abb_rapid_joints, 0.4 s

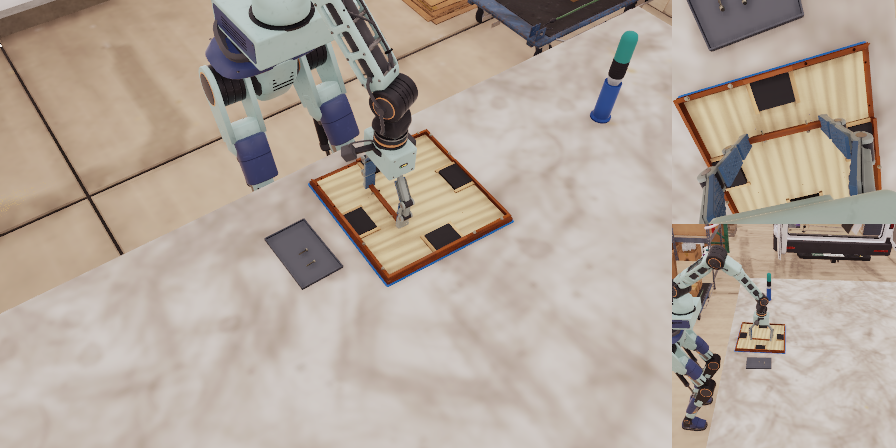R joints 29 47 29 106 -36 37 -64, 502 -50 38, -1 0 -100, -100 6 1, 112. Torso joints 344. Base. Camera 1214 -636 1099, -53 34 -78, 56 83 -1
MoveAbsJ [28.9,46.9,29.4,106.4,-36.3,37.1,-63.7], vmax, fine, tool0;
g_MoveTo 112.4;
Set_torso [344.3];
Set_base [0.0,0.0,0.0];

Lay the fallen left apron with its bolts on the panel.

MoveAbsJ [27.9,48.7,27.9,106.2,-37.6,35.0,-62.8], vmax, fine, tool0;
g_MoveTo 102.7;
Set_base [0.0,-0.1,0.0];
